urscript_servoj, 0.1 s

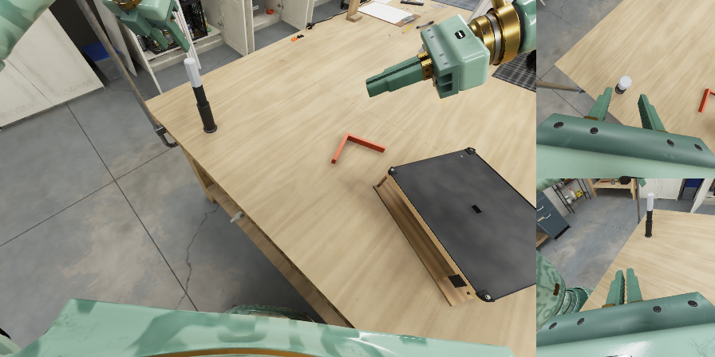R joints 76 52 -44 106 -92 87 -62, 506 -142 1070, 8 82 -57, 100 -8 1, 6. L joints 97 44 -65 86 103 -103 59, 660 265 1051, 49 -10 -87, -20 -98 0, 46. Torso joints 254. Base. Camera 172 6 1275, 54 5 -84, 9 -100 0
servoj([1.3221, 0.9025, -0.7725, 1.8453, -1.6034, 1.5135, -1.0840]) # right
rq_move(241) # right
servoj([1.6950, 0.7629, -1.1287, 1.4981, 1.8016, -1.7929, 1.0233]) # left
rq_move(148) # left
set_torso([0.254])
set_base([0.000, 0.000, 0.0000])

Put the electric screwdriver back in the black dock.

halt
